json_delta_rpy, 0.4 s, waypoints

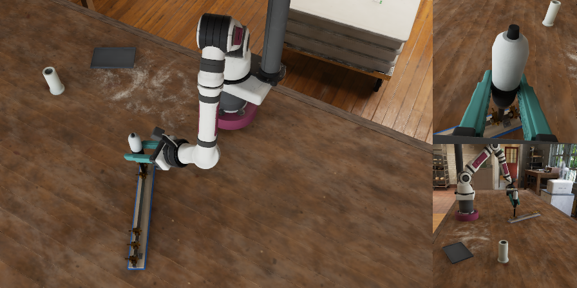R 342 -110 896, 9 -88 -47, -99 -10 0, 30. Camera 763 382 1848, -48 -27 -84, -49 87 -1

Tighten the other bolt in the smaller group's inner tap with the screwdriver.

{"arm": {"position": {"x": 0.1, "y": -0.3, "z": -1.5}, "rotation": {"roll": 0.2, "pitch": -0.2, "yaw": 0.6}, "grip": 0.00}}
